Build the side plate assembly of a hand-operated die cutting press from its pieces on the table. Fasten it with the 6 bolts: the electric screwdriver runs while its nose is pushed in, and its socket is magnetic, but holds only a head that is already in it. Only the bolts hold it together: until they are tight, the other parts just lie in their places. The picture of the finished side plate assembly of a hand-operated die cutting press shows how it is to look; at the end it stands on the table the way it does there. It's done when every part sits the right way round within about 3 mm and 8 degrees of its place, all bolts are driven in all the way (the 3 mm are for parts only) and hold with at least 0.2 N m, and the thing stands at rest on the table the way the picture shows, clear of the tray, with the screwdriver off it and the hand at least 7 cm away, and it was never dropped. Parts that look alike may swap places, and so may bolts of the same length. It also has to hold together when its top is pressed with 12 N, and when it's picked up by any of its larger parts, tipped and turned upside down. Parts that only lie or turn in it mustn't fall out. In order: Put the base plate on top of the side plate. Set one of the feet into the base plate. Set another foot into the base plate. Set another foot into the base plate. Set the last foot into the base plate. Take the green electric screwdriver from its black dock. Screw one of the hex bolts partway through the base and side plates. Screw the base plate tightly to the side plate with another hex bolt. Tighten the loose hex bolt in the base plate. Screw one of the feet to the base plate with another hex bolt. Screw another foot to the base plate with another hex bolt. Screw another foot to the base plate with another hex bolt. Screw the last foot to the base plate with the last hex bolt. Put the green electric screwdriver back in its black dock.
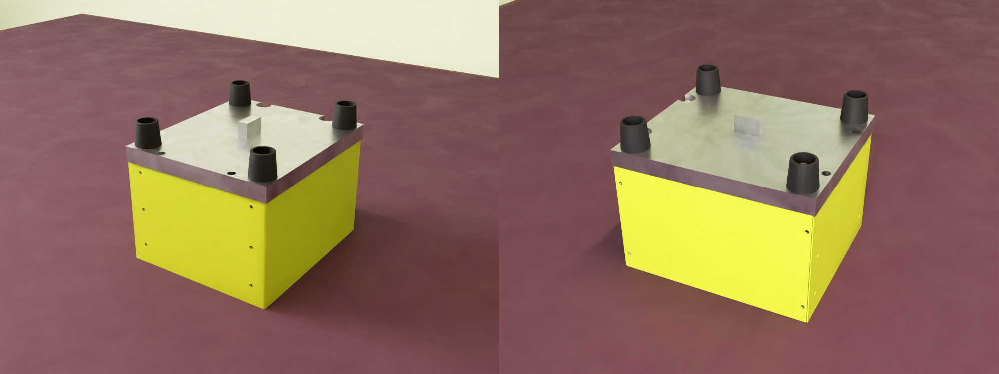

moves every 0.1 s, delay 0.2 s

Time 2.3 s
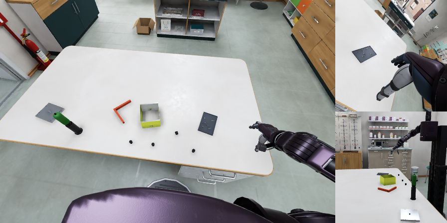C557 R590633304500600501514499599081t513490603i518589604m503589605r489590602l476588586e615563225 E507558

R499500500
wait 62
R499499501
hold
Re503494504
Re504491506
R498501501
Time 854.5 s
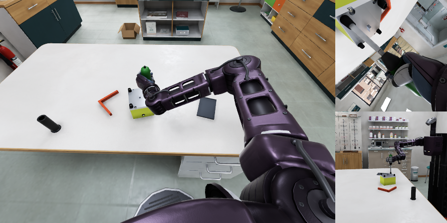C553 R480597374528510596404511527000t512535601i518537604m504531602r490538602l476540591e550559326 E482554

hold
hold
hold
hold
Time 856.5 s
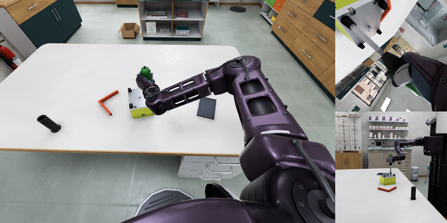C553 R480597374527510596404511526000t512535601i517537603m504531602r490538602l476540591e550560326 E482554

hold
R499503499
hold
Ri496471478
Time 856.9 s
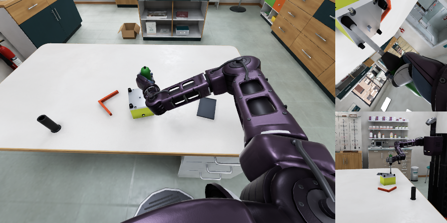C553 R480598374528510596404511527000t512535601i517537603m504531602r490538602l476540591e550560326 E482554

hold
hold
Ri496470477
hold
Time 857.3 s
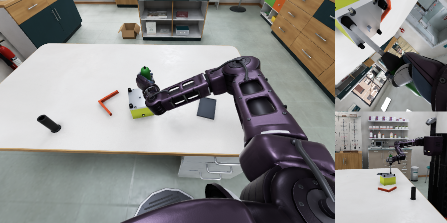C553 R480598374528510596404511527000t513535601i518538604m504531602r490538602l476540591e549560326 E482554

hold
hold
hold
Rl500497499
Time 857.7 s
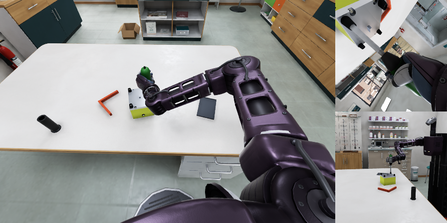C553 R480598374528510596404511527000t513535601i518538604m504531602r490538602l476540591e549560326 E482554

hold
hold
hold
hold
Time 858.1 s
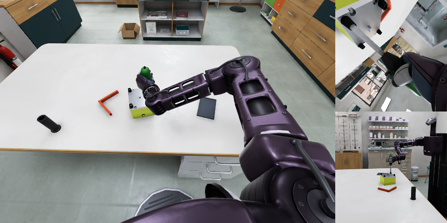C553 R480598374528510596404511527000t513535601i518538604m504531602r490538602l476540591e549560326 E482554

hold
hold
hold
hold
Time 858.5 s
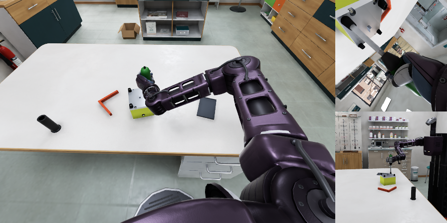C553 R480598374528510596404511527000t513535601i518538604m504531602r490538602l476540591e549560326 E482554

hold
hold
hold
hold
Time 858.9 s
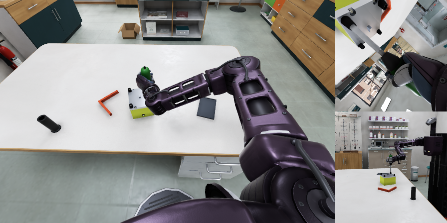C553 R480598374528510596404511527000t513535601i518538604m504531602r490538602l476540591e549560326 E482554

hold
hold
hold
hold
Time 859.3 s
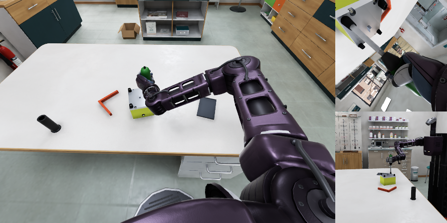C553 R480598374528510596404511527000t512535601i518538604m504531602r490538602l476540591e549560326 E482554

hold
hold
hold
hold
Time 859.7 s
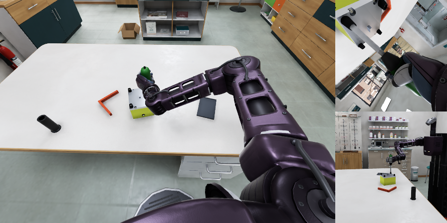C553 R480598374528510596404511527000t512535601i518538604m504531602r490538602l476540591e549560326 E482554

hold
hold
hold
hold
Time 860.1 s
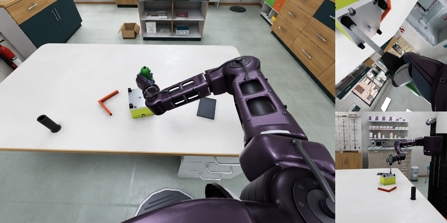C553 R480598374528510596404511527000t512535601i517537604m504531602r490538602l476540591e549560326 E482554

hold
hold
hold
hold
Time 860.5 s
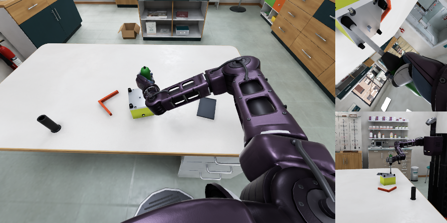C553 R480598374528510596404511527000t512535601i517537604m504531602r490538602l476540591e549560326 E482554

Rl499498499
hold
hold
hold
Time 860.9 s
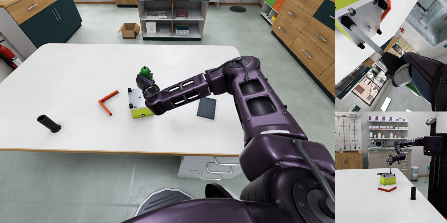C553 R480598374528510596404511527000t512535601i517537604m504531602r490538602l476540590e549560326 E482554

hold
Rl499498500
hold
hold
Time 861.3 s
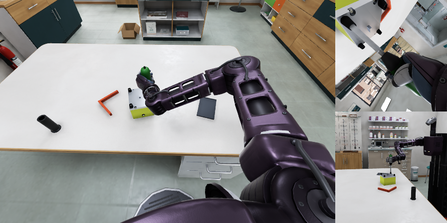C553 R480598374528510596404511527000t512535601i517537604m504531602r490538602l476540590e549560326 E482554

hold
hold
hold
hold
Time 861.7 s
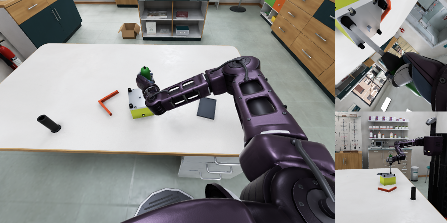C553 R480598374528510596404511527000t512535601i517537604m504531602r490538602l476541591e549560326 E482554

hold
hold
hold
hold
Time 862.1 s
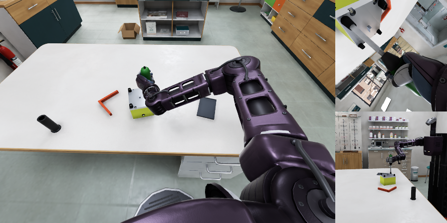C553 R480598374528510596404511527000t512535601i517537604m504531602r490538602l476541591e549560326 E482554

Rl500497499
hold
hold
hold
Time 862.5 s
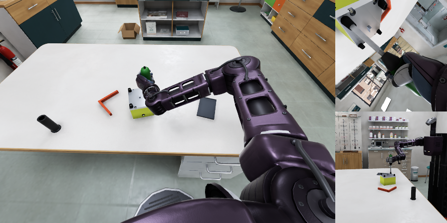C553 R480598374528510596404511527000t512535601i517537603m504531602r490538602l476541591e549560326 E482554

hold
hold
hold
hold
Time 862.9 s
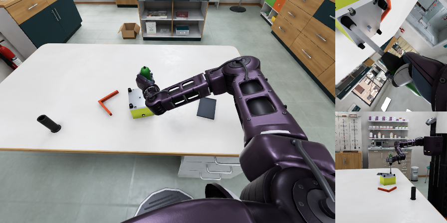C553 R480598374528510596404511527000t512535601i517537603m504531602r490538602l476540591e549560326 E482554

hold
hold
hold
hold
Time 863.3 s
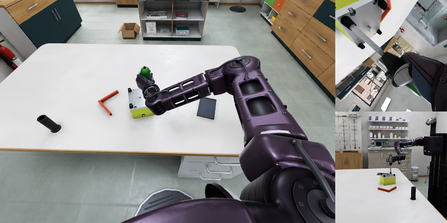C553 R480598374528510596404511527000t512535601i517537603m504531602r490538602l476540591e549560326 E482554

hold
hold
hold
hold
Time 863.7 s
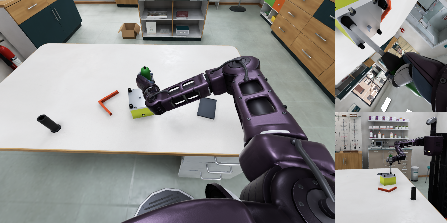C553 R480598374528510596404511527000t512535601i517537603m504531602r490538602l476540591e549560326 E482554

hold
hold
hold
hold
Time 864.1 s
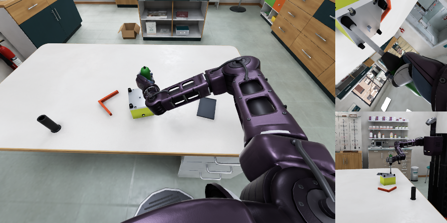C553 R480598374528510596404511527000t512535601i517537603m504531602r490538602l476540591e549560326 E482554

hold
Rl499498499
hold
hold
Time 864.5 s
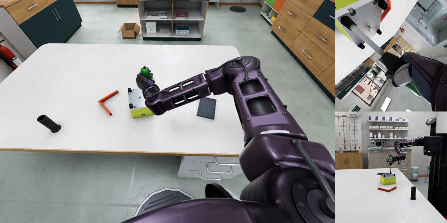C553 R480598374528510596404511527000t512535601i517537603m504531602r490538602l476540591e549560326 E482554

hold
R500501498
R500500498
R499499498
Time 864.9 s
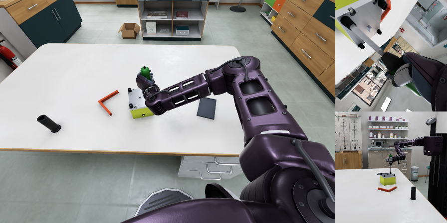C553 R480598374528510596404511527000t512535601i517537603m504531602r490538602l476540590e550560326 E482554

R499497498
R498494498e498494501
R495491498501499499500
R491487497501498500500l498498500
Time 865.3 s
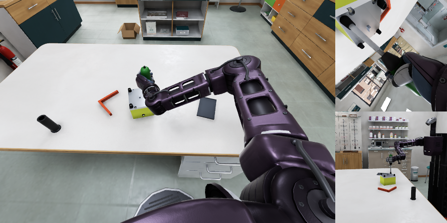C553 R480597373528510596404511527000t512535601i517537603m504531602r490538602l476540590e550559326 E482554

R485487495500497500500
R480488494499495500500i496471478
R474490493499494500500
R468491492500493500500e480495503
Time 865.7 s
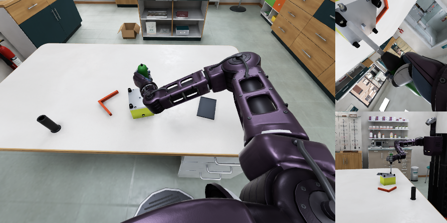C553 R476593372525509597403511524000t512535601i517537603m504531602r490538602l476541591e547556327 E482554

R461494491500492500500
R457496490500491500500l499497499
R456496490500490500500t506528484e472498500
R456498489499490500500
